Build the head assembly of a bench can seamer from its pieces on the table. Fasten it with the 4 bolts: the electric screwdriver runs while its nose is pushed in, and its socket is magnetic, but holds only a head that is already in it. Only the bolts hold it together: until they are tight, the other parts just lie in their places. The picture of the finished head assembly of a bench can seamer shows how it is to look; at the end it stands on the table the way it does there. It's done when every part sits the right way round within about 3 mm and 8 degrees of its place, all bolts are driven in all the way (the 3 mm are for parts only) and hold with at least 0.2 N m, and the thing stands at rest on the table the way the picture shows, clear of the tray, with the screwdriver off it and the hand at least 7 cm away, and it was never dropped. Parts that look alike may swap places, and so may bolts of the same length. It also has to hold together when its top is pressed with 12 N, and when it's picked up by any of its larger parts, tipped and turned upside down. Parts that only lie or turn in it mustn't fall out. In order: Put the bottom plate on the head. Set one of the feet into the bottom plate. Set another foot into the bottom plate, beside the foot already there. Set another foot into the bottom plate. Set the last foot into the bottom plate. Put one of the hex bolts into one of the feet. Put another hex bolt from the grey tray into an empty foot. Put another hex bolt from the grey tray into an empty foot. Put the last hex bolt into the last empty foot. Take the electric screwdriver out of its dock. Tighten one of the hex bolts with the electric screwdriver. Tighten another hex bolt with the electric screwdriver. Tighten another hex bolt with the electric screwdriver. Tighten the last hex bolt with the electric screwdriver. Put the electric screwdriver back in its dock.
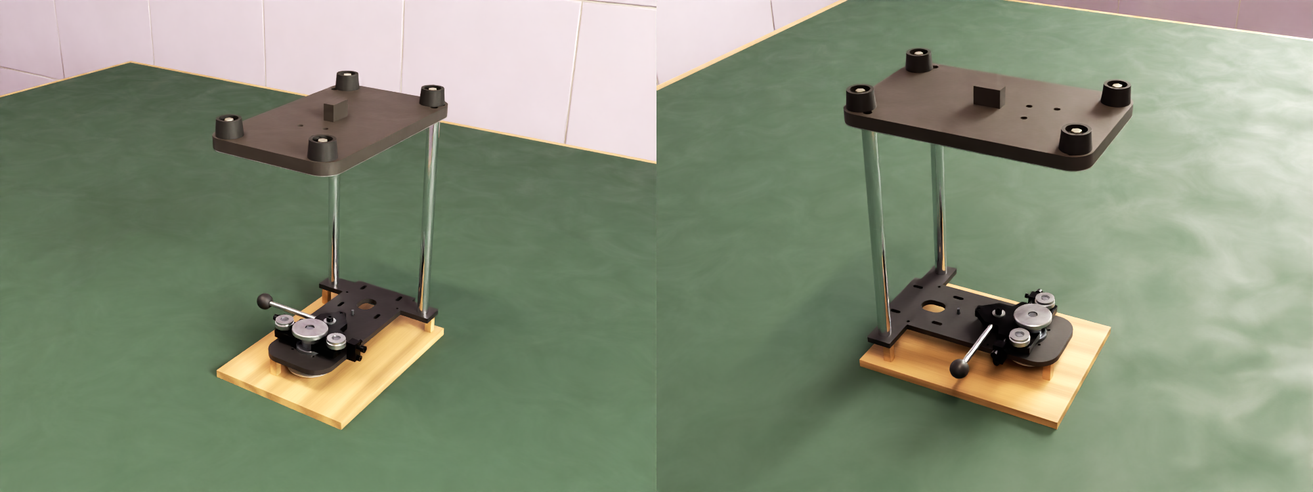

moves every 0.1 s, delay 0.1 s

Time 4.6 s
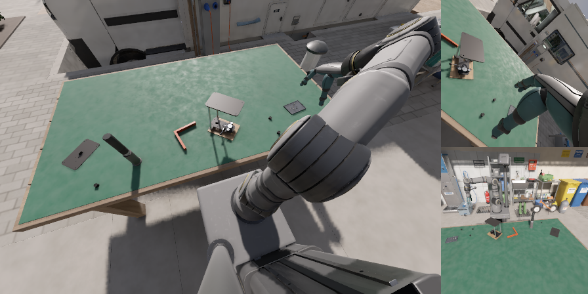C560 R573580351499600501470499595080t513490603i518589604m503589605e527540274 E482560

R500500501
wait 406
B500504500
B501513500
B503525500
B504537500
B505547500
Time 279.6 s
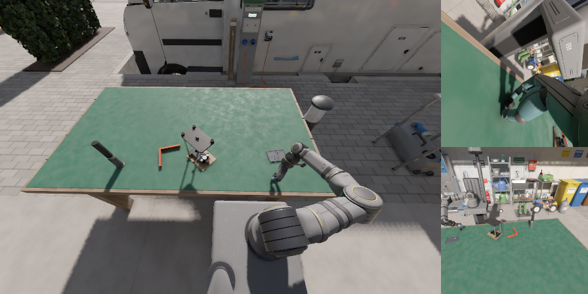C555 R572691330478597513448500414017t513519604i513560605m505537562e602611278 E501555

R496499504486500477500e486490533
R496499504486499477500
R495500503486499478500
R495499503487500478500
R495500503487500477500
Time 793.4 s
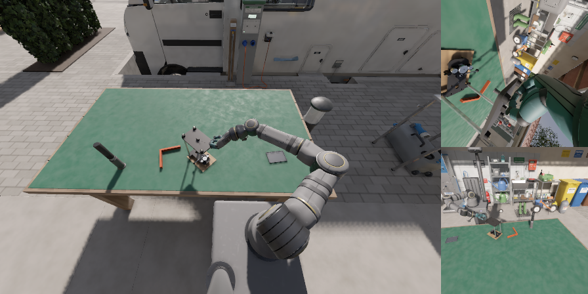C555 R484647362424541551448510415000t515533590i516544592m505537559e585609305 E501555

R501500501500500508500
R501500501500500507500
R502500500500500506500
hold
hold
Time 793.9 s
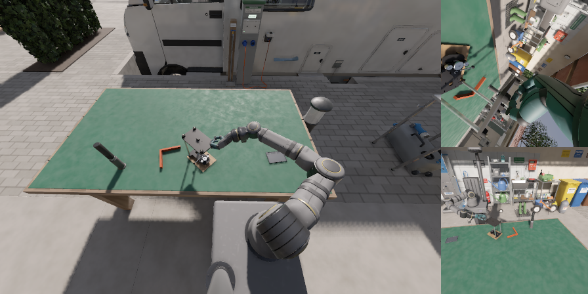C555 R485648362421534551448505415000t515533590i516544592m505537559e586617303 E501555

hold
R500500501
hold
Rt500501499
hold
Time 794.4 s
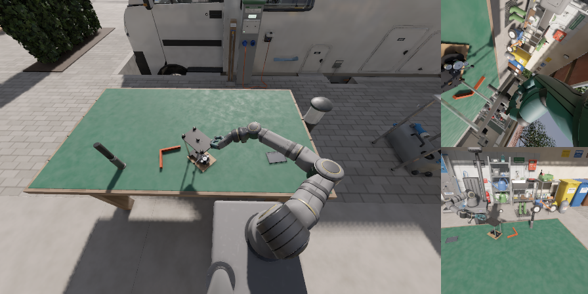C555 R485648362420533551448504415000t515533590i516544592m505537559e586618303 E501555

hold
hold
hold
hold
hold
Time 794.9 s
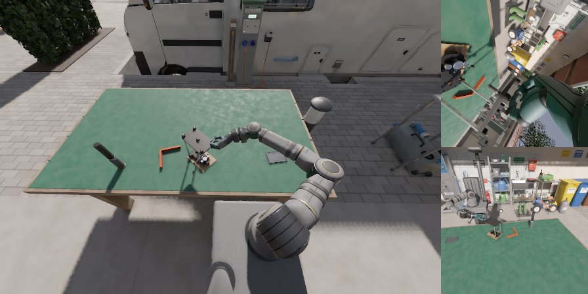C555 R485648362420533551448504415000t515533590i516544592m505537559e586618303 E501555

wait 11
Rt500501500
hold
hold
hold
hold
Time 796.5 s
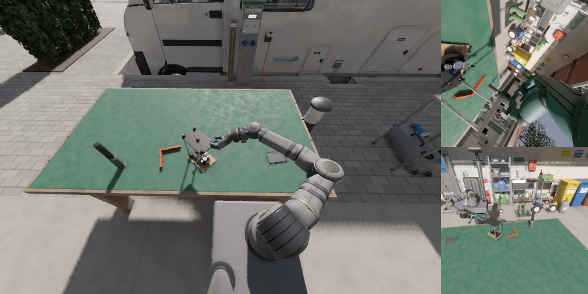C555 R485648362420533551448504415000t515533590i516544592m505537559e586618303 E501555

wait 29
Ri500498499
hold
hold
hold
hold
hold
hold
hold
hold
hold
hold
hold
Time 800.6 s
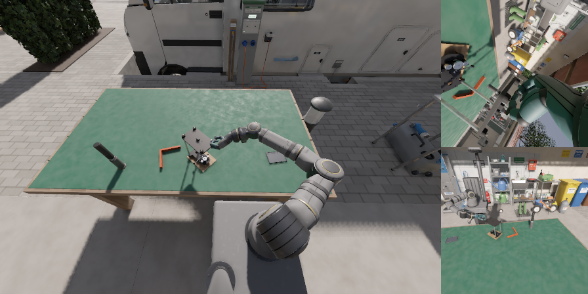C555 R485648362420533551448504415000t515533591i516544592m505537559e586618303 E501555

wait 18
R500500500
hold
hold
hold
Ri500499499
hold
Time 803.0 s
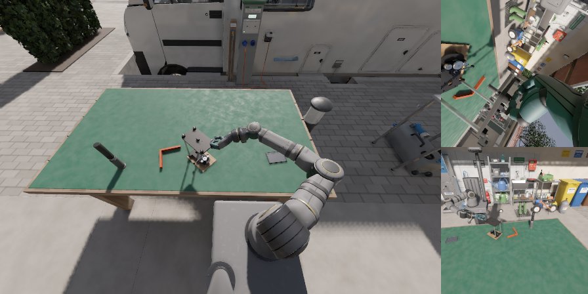C555 R485648362420533551448504415000t515533591i516544592m505537559e586618303 E501555

hold
hold
hold
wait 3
Rt500502499
hold
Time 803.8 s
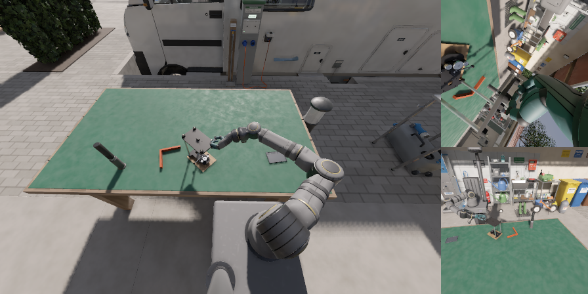C555 R485648362420533551448504415000t515533591i516544592m505537559e586618303 E501555

hold
hold
Rt500501499
hold
hold
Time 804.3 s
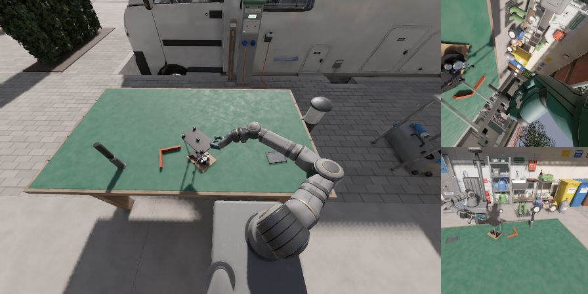C555 R485648362420533551448504415000t515534590i516544592m505537559e586618303 E501555

hold
hold
hold
hold
hold
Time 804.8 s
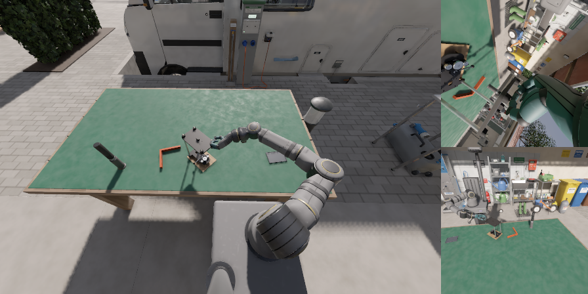C555 R485648362420533551448504415000t515533590i516544592m505537559e586618303 E501555

hold
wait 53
R501500500
hold
R501501500
hold
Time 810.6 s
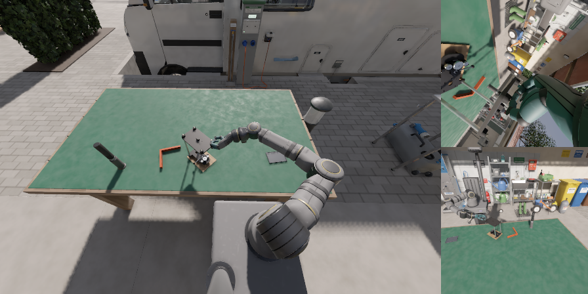C555 R485648362420533551448504415000t515533590i516544592m505537559e586618303 E501555

Rt501502499
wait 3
R500500500
hold
hold
Ri500499500
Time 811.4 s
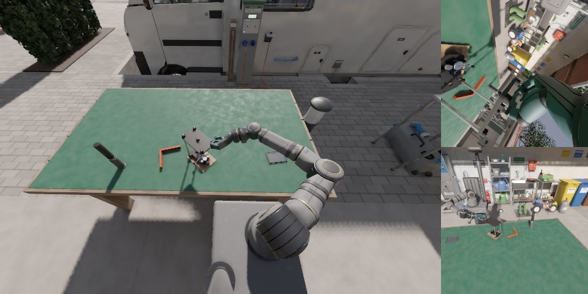C555 R485648362420533551448504415000t515533590i516544592m505537559e586619303 E501555

hold
hold
hold
hold
hold
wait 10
